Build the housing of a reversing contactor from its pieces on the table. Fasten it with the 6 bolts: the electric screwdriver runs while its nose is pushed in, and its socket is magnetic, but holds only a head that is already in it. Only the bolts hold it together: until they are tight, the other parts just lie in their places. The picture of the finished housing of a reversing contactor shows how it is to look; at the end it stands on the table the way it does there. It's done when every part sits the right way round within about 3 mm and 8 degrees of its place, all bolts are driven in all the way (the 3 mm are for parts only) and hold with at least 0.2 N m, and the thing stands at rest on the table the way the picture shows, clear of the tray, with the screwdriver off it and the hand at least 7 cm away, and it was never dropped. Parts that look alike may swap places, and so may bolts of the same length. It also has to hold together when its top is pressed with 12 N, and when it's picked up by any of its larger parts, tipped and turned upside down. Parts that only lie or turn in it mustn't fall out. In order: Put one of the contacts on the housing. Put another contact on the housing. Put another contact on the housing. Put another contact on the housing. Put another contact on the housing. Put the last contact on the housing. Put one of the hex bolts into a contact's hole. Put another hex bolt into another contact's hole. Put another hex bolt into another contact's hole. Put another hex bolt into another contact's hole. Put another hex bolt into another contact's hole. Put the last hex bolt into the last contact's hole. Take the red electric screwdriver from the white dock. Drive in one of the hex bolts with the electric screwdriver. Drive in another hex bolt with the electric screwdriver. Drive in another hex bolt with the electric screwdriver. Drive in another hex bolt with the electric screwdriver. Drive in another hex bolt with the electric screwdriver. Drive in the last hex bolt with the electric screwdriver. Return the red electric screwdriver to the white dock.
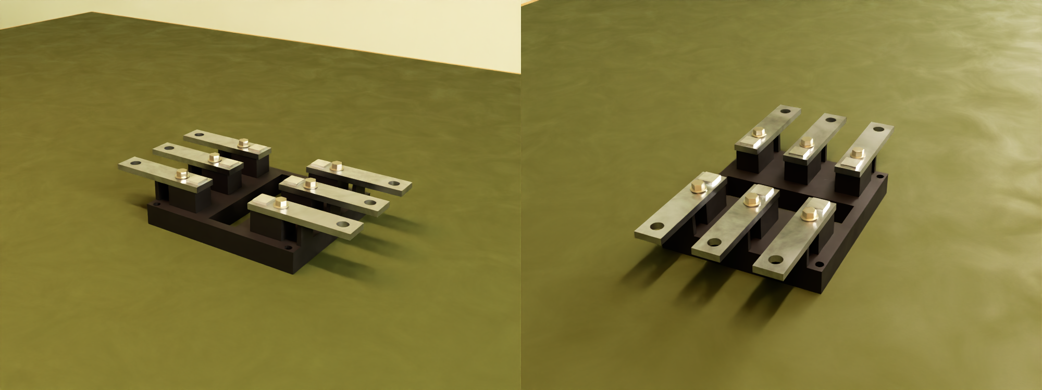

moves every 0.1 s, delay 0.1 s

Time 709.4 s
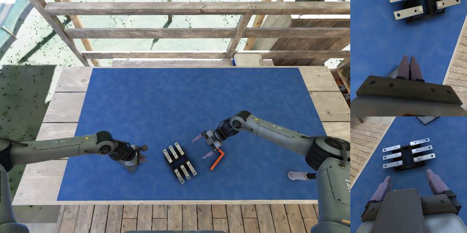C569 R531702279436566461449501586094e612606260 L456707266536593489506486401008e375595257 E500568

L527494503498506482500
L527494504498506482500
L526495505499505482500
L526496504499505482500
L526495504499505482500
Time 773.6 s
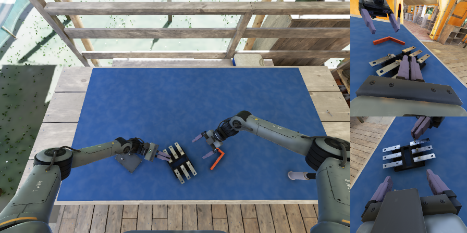C568 R531702279436566461449501586094e612606260 L491707267594517469469499405008e397624254 E500568

hold
L501500501
hold
hold
hold
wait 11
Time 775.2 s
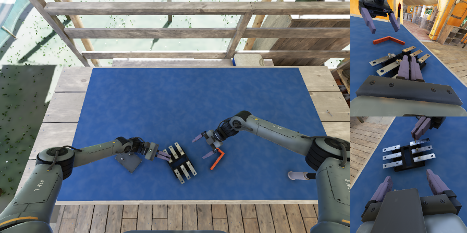C568 R531702279436566461449501586094e612606260 L491708267593517468468499405008e398624255 E500568

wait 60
L500501499
hold
L500501500
L500501501
L500502501
hold
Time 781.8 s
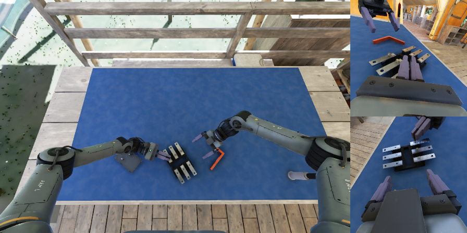C568 R531702279436566461449501586094e612606260 L491708267593517468468499405008e399625255 E500568

L500502500
hold
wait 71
L499500500
L500499500
L500498500
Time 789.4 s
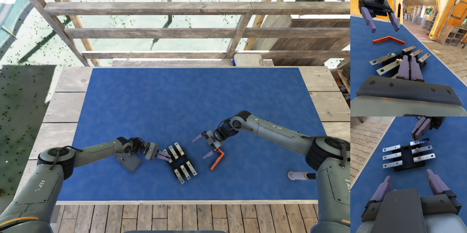C568 R531702279436566461449501586094e612606260 L491708268593517468468499405008e399625255 E500568

hold
hold
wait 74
L500500499
L500500499501500500500
hold
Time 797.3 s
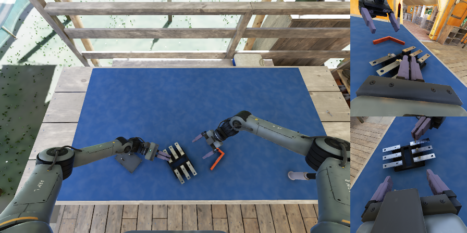C568 R531702279436566461449501586094e612606260 L491708267593517468468499405008e398624255 E500568

hold
L500500501500500501500
hold
hold
hold
hold
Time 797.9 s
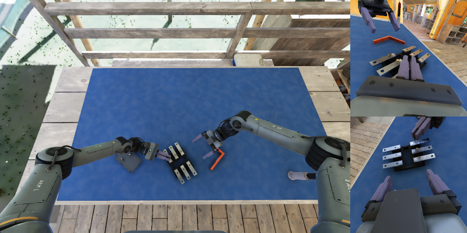C568 R531702279436566461449501586094e612606260 L491708267593518468468499405008e398624255 E500568

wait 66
L500499499
hold
L500501499
hold
L500501500
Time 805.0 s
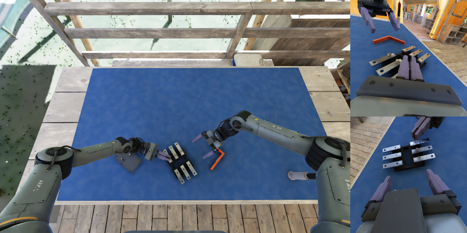C568 R531702279436566461449501586094e612606260 L491708267593518468468499405008e398624255 E500568

L500502500
hold
L500501500
L500502500
hold
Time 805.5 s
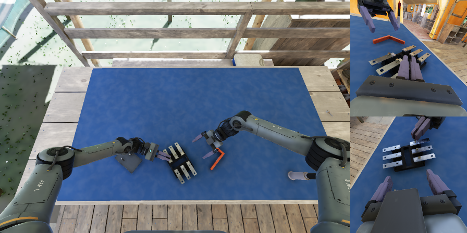C568 R531702279436566461449501586094e612606260 L491709267593518468468499405008e398624255 E500568

hold
hold
hold
hold
hold
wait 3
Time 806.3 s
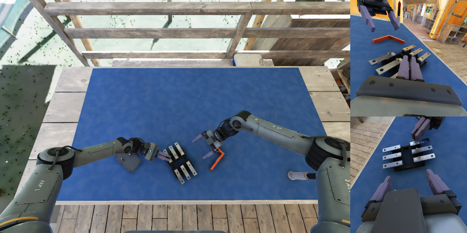C568 R531702279436566461449501586094e612606260 L491709267593518468468499405008e399624255 E500568

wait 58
L500502500
L500505499
L501504499
hold
hold
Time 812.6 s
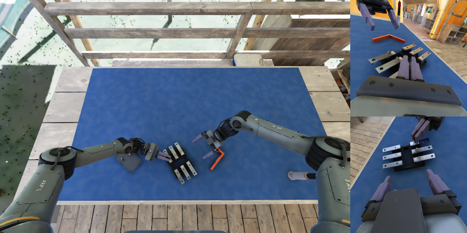C568 R531702279436566461449501586094e612606260 L491710267593518468468499405008e399625255 E500568

hold
hold
L501500500500500500513
hold
hold
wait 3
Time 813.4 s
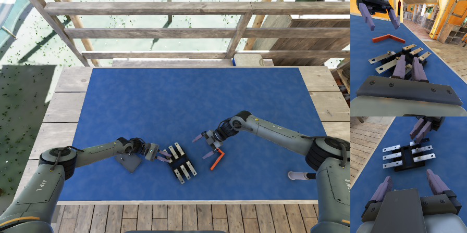C568 R531702279436566461449501586094e612606260 L491710267593518468468499405021e400625255 E500568

hold
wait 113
L499499500
L499497500500500500503
L497489501
L495480501500500500508
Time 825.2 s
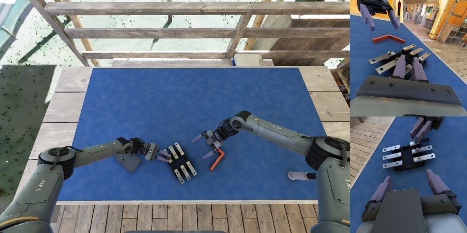C568 R531702279436566461449501586094e612606260 L491709267593518468468499405021e399625255 E500568

L493475502498500501500
L492474502496499503500
L490482502490497508500
L488494502483495514500
L486503502478493518500
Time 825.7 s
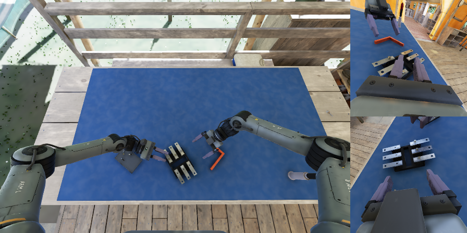C568 R531702279436566461449501586094e612606260 L486698268592523469472485405029e388616255 E500568

L485506502476491520504
L485507502475489520500
L485507504476487520500
L484507503476486520500
L483506503477485520504
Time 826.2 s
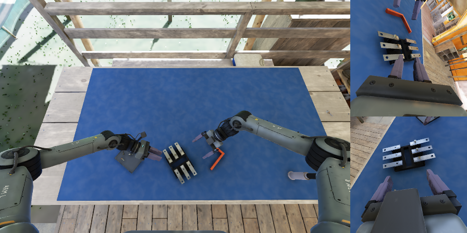C568 R531702279436566461449501586094e612606260 L478701270586544472506439421030e382611252 E500568

L483507503478484520497
L484507502478483519500
L484507502479482518500
L484508501480480519500
L484507502481479519500
